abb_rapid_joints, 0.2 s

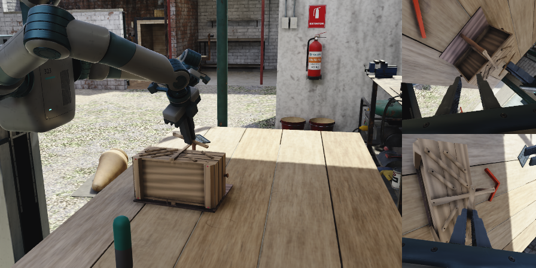R joints 115 34 -126 98 -43 43 58, 632 -82 973, 0 54 -84, 36 78 50, 11. L joints 69 58 -60 116 -68 67 -81, 529 156 1003, 0 -72 -69, 72 -49 50, 36. Torso joints 656. Base. Camera 962 -1292 1329, -23 94 -26, 97 23 -2
T_ROB_R: MoveAbsJ [115.4,33.8,-126.2,97.7,-42.9,43.3,58.1], vmax, fine, tool0;
T_ROB_R: g_MoveTo 11.1;
T_ROB_L: MoveAbsJ [69.5,58.0,-60.5,116.2,-67.8,67.1,-81.5], vmax, fine, tool0;
T_ROB_L: g_MoveTo 35.8;
Set_torso [656.2];
Set_base [0.0,0.0,0.0];

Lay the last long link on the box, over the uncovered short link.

T_ROB_R: MoveAbsJ [119.8,21.9,-131.4,91.9,-49.4,52.3,84.7], vmax, fine, tool0;
T_ROB_R: g_MoveTo 9.5;
T_ROB_L: MoveAbsJ [78.0,59.7,-61.7,119.6,-72.1,83.8,-91.2], vmax, fine, tool0;
